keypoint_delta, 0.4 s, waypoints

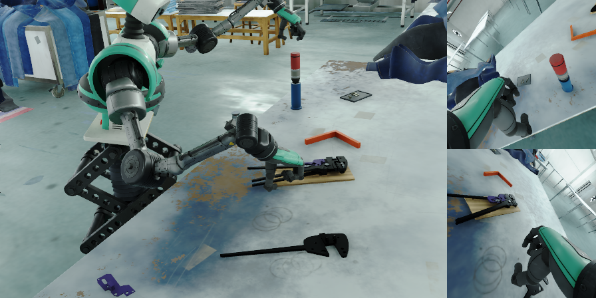R 102 618 1045, 3 100 2, 85 -3 52, 24, tips 16 18 107, 17 69 108, 6 43 75, -10 41 66, -22 39 60. L 245 479 1988, -1 100 2, -88 -2 47, 27, tips 16 -18 107, 16 -76 107, 6 -44 74, -10 -40 66, -21 -39 60. Base. Camera 720, -4 43 90, 100 9 0

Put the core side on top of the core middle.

R478505426514499515481501480t501518495i503483492m500500497r500500497l501500497 L500500500504500498496500502t500500500i500499500m500500499l500500500
